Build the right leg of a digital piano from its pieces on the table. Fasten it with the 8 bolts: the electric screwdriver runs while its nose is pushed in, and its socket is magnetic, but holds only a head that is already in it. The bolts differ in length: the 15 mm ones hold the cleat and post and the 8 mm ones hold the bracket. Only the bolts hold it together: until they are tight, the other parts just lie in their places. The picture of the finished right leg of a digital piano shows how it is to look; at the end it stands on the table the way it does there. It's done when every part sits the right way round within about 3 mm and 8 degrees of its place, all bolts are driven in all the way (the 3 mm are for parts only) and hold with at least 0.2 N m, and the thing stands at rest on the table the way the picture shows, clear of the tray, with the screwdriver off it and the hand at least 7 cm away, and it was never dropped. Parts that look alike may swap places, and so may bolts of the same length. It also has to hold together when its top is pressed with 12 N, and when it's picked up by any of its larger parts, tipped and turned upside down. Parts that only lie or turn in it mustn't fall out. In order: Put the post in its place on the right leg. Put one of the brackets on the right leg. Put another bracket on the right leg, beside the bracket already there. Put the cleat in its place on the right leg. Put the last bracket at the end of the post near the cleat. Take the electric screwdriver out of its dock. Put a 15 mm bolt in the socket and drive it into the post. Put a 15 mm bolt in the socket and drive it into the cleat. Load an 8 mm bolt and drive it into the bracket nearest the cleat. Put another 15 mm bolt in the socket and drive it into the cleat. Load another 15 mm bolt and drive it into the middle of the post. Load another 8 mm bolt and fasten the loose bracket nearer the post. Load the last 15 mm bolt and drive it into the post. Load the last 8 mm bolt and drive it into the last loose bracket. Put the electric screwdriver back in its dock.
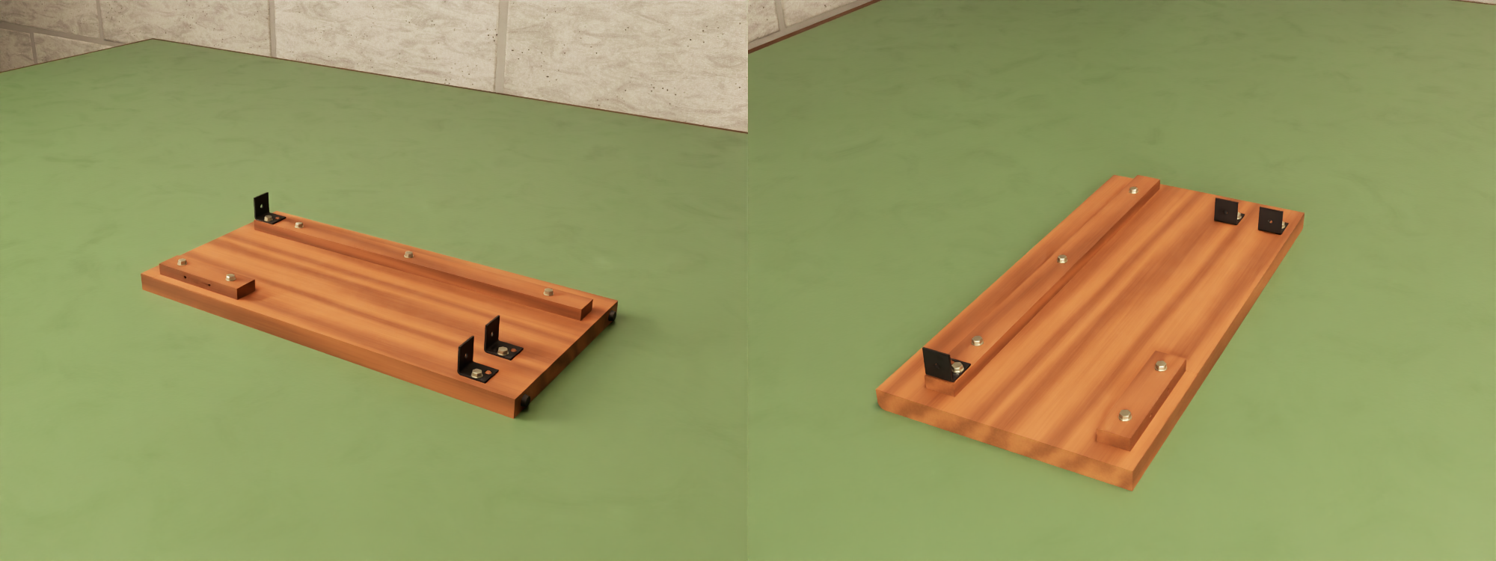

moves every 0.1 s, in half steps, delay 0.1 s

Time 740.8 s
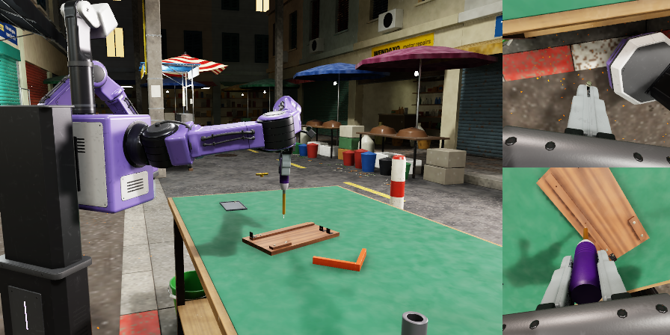C509 R529562575496600499515500401031e517517493 L407591623513599495494495400002e364473584

R500528498 L633498426489528460500
R500510498 L633496426491526458500
L631496430491526456500
L629494434493526456500
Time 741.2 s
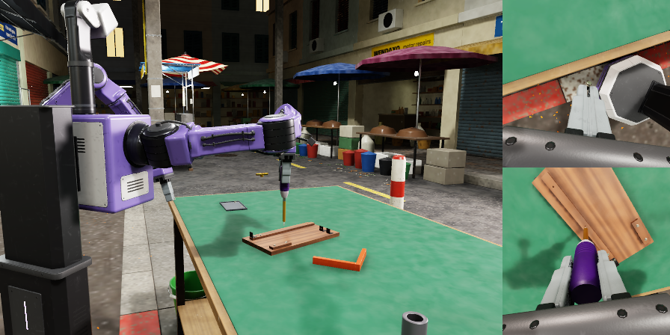C509 R529565575496600499515500401031e517518493 L429591611533593486477494403002e362477590

L623494436495524458500
L611494440497522462500
L585496453498516470500
L558496467500510478500
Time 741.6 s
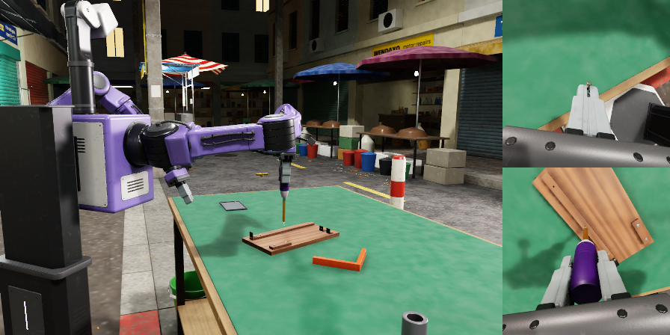C509 R529565575496600499515500401031e517518493 L447590601550584479463498407002e363485596

L532498484
L514498494500502494500
hold
hold
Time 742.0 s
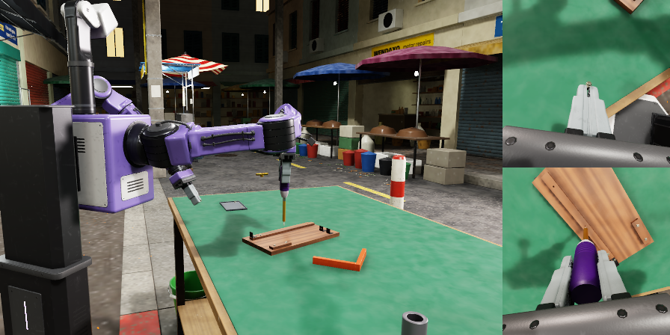C509 R529565575496600499515500401031e517518493 L452590599554581478461500408002e363487598

hold
L498500500
hold
hold
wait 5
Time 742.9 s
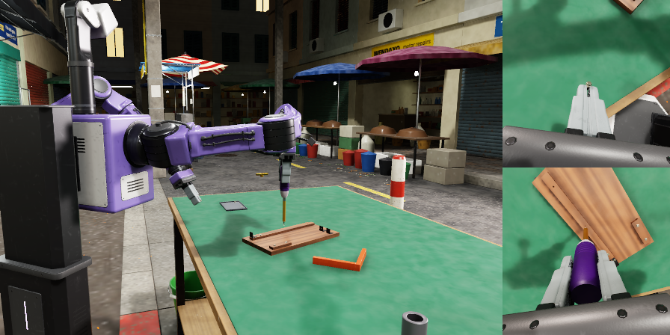C509 R529565575496600499515500401031e517518493 L452590599554581477461500408002e363487598

hold
hold
hold
hold
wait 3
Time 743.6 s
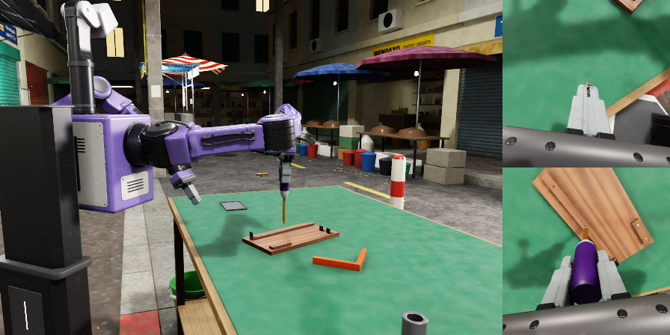C509 R529565575496600499515500401031e517518493 L452590599554581477461500408002e363487598

hold
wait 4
R498504500
R498514500
R498520500
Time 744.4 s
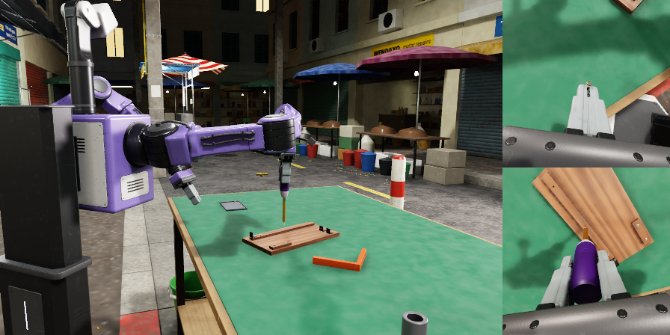C509 R529566575496600499515500401031e517518493 L452590599554581477461500408002e363487598

R500518500
R500512500
R500506500
R498502500
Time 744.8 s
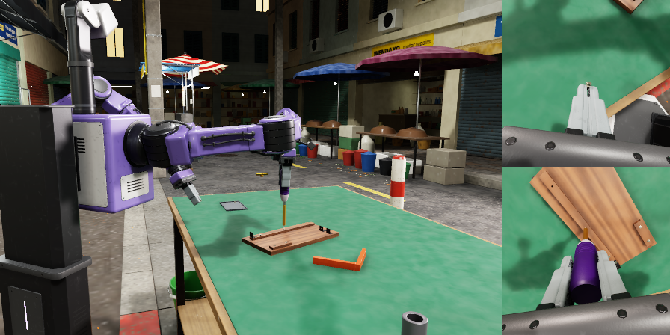C509 R529569575496600499515500401031e517519493 L452590599554581477461500408002e363487598

R498500500
R496500500
R496498498
hold
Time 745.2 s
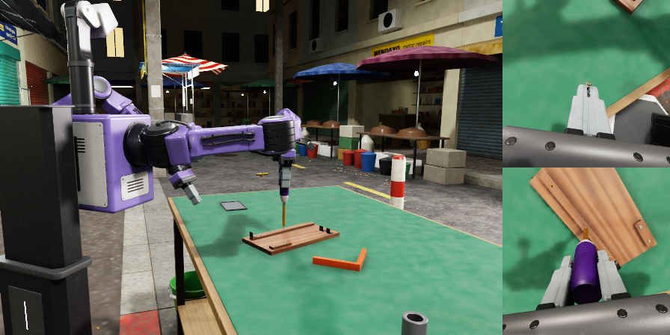C509 R529569575497600499515500401031e517519493 L452590599554581477461500408002e363487598

R500496496
R502496500
R504498502
R500500504
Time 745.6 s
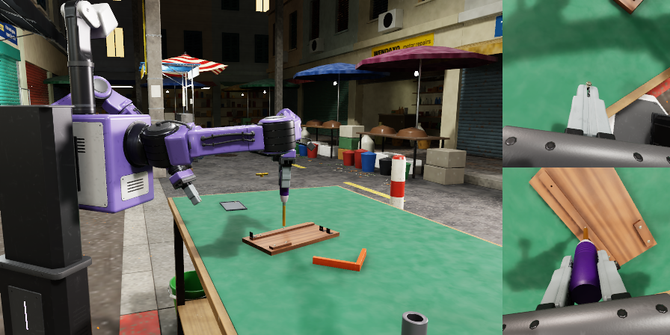C509 R529569575496600500515500401031e517519492 L452590599554581477461500408002e363487598

R496500502
R494500500
R496498496
hold
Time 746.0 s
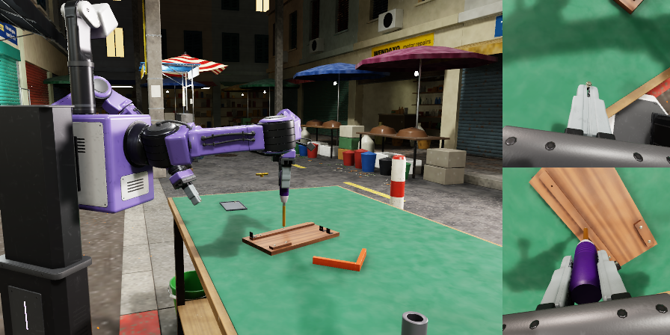C509 R529570575497600499515500401031e517519493 L452590599554581477461500408002e363487598

R502498498
R504498500
R502500504
hold
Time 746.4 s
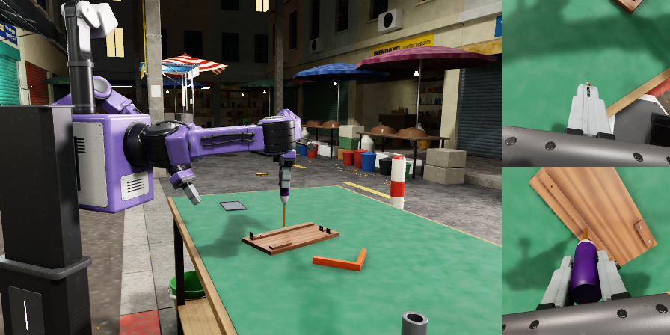C509 R529570575496600500515500401031e517519492 L452590599554581477461500408002e363487598

R496498502
R496498500
hold
R498500500
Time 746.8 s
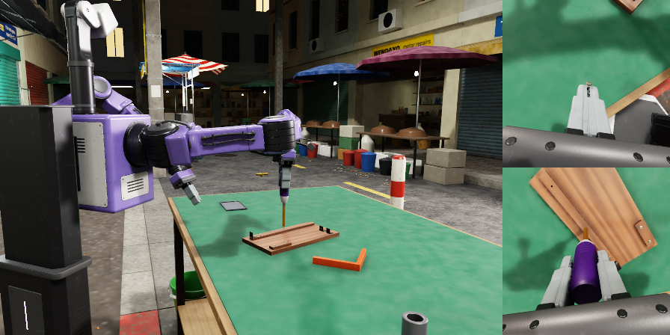C509 R529570575497600499515500401031e517519493 L452590599554581477461500408002e363487598

hold
R498500500
hold
hold
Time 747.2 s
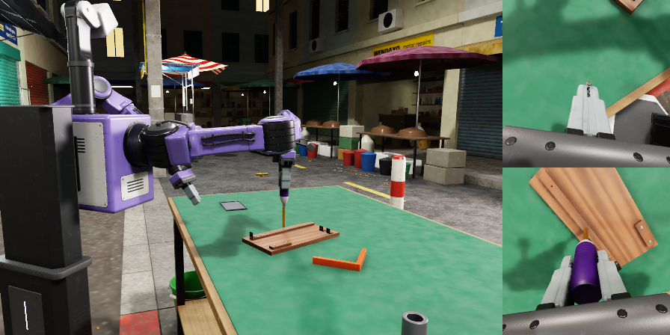C509 R529570575497600499515500401031e517519493 L452590599554581477461500408002e363487598

hold
hold
hold
hold
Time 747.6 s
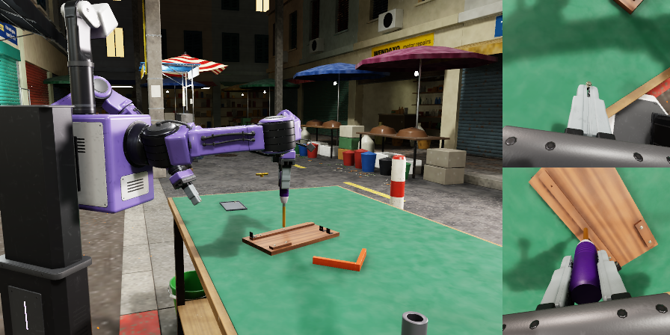C509 R529570575497600499515500401031e517519493 L452590599554581477461500408002e363487598

hold
hold
R498502500
R498506498
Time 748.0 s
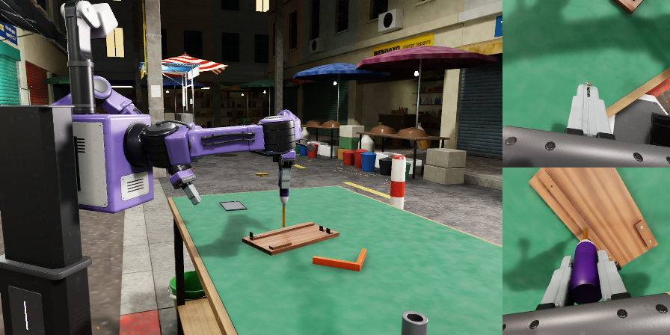C509 R529570575497600499515500401031e517519493 L452590599554581477461500408002e363487598

R498508498
R498508500
R498508500
R496512500
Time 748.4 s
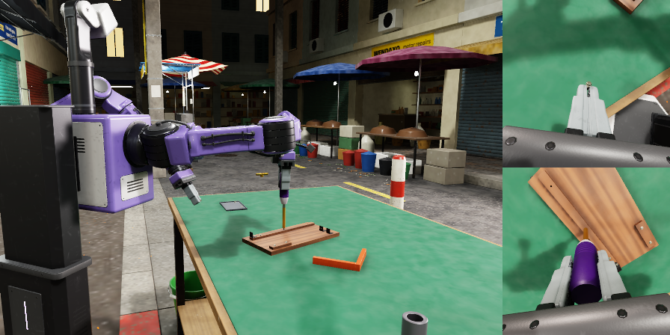C509 R529571575497600499515500401031e517519493 L451590599554581478461500408002e363487598

R498512500
R498512500
R500512500
hold
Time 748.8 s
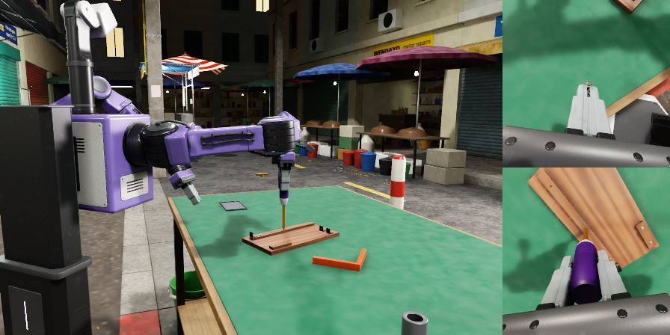C509 R529572575497600499515500401031e517519493 L451590599554581478461500408002e363487598

hold
hold
hold
hold
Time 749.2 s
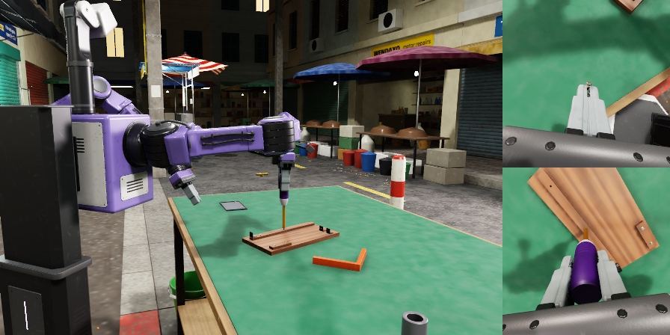C509 R529572575497600499515500401031e517519493 L451590599554581478461500408002e363487598

hold
hold
hold
R500510500
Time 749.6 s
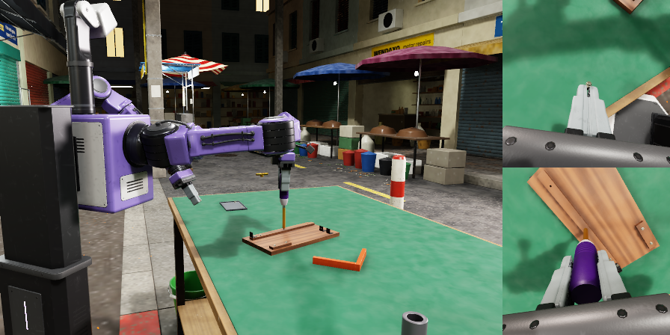C509 R529572575497600499515500401031e517519493 L451590599554581478461500408002e363487598

R500510502
hold
hold
hold
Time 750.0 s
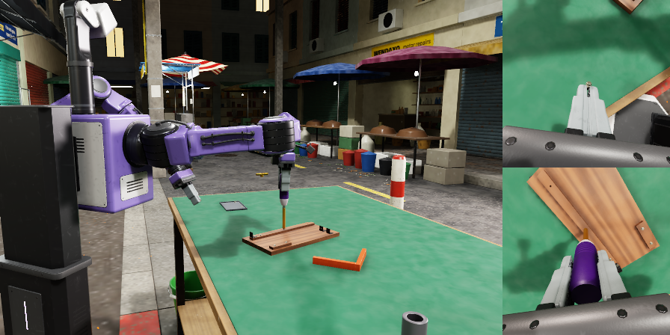C509 R529572575497600499515499401031e517519493 L451590599554581478461500408002e363487598

hold
R498510500
hold
R498510502
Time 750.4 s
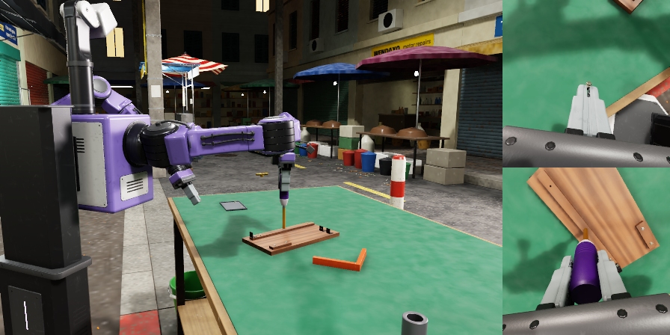C509 R529573575497600499515499401031e517519493 L451590599554581478461500408002e363487598

hold
R500508502
R500508500
hold
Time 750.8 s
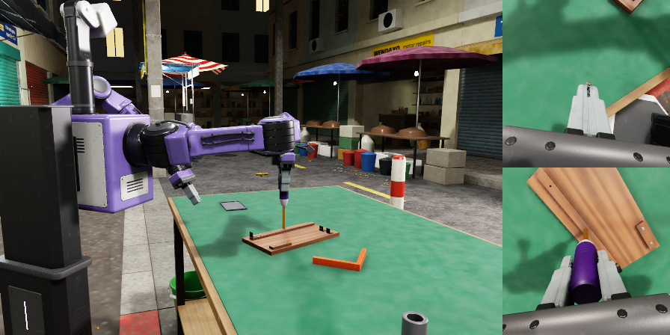C509 R529573575497600499515499401031e517519493 L451590599554581478461500408002e363487598

hold
R500510500
hold
hold
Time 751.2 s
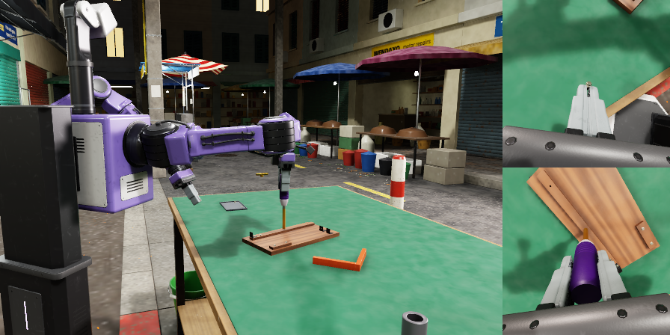C509 R529573575497600499515499401031e517519493 L451590599554581478461500408002e363487598

R500510500
hold
hold
R500510502
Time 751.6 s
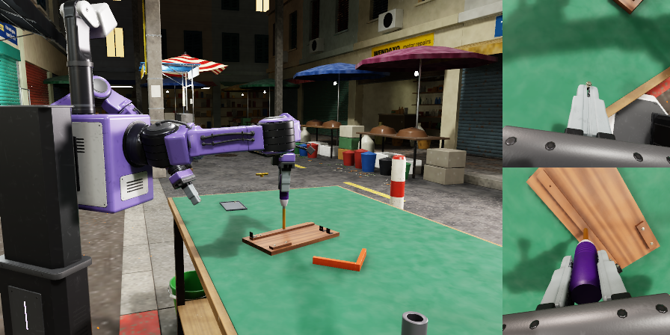C509 R529573575497600499515499401031e517520493 L451590599554581478461500408002e363487598

hold
hold
R500510500
R500510498
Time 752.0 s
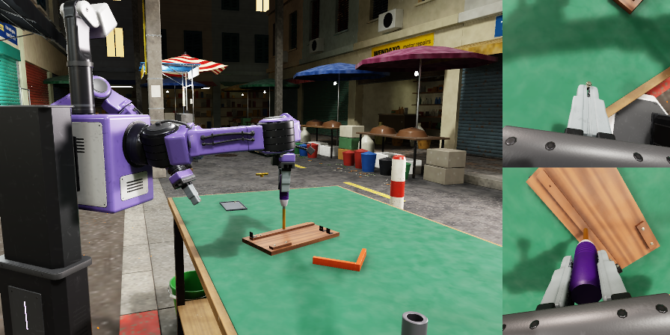C509 R529573575497600499515499401031e517519493 L451590599554581478461500408002e363487598

hold
R500510500
hold
R498512500
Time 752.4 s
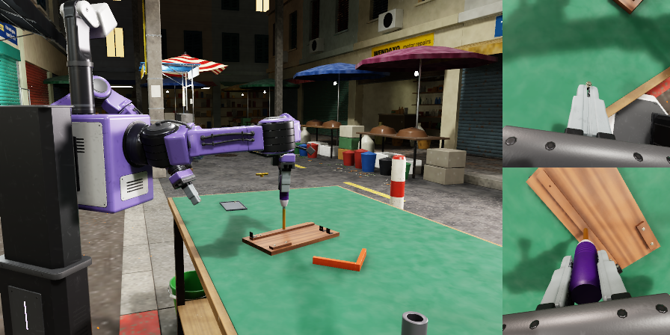C509 R529573575497600499515500401031e517520493 L451590599554581478461500408002e363487598

hold
hold
hold
hold
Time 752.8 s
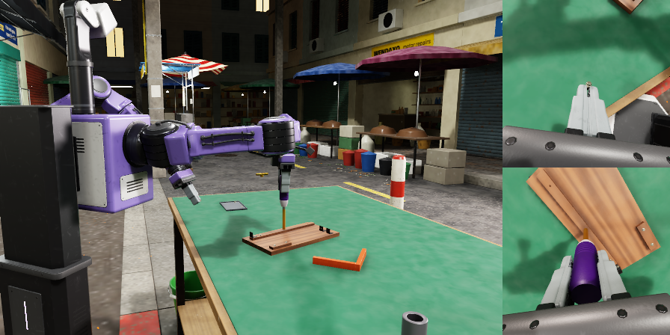C509 R529573575497600499516500401031e517520493 L451590599554581478461500408002e363487598

hold
hold
hold
R500512500
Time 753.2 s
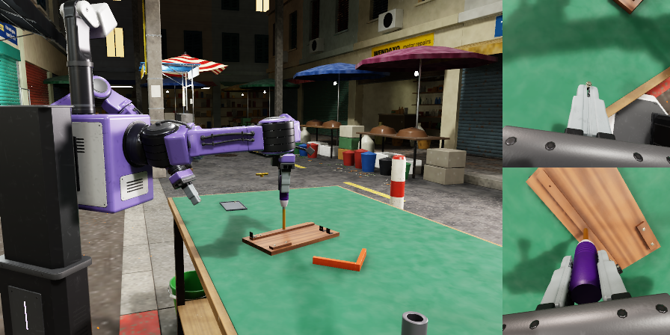C509 R529574575497600499515500401031e517520493 L451590599554581478461500408002e363487598

hold
hold
hold
hold
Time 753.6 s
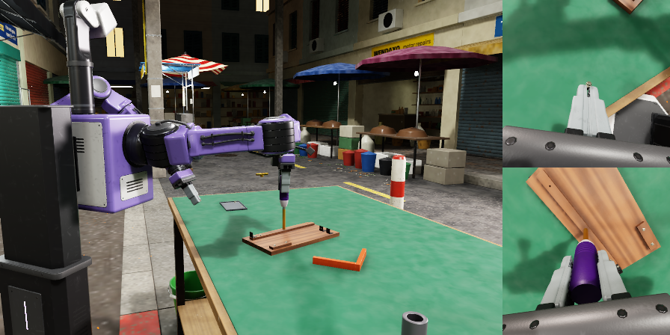C509 R529574575497600499515500401031e517520493 L451590599554581478461500408002e363487598

R500510500
R500508500
R500504502
R500500502
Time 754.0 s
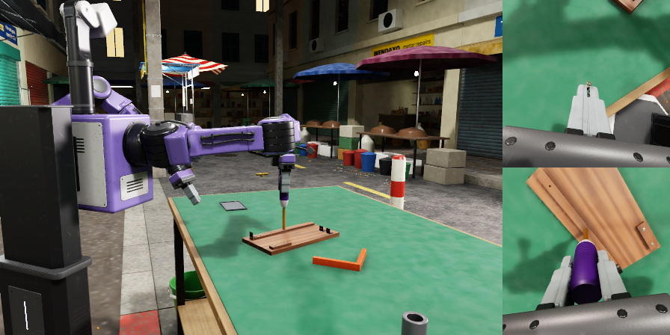C509 R529573575497600499515500401031e517520493 L451590599554581478461500408002e363487598

R498500502
hold
hold
L500500500
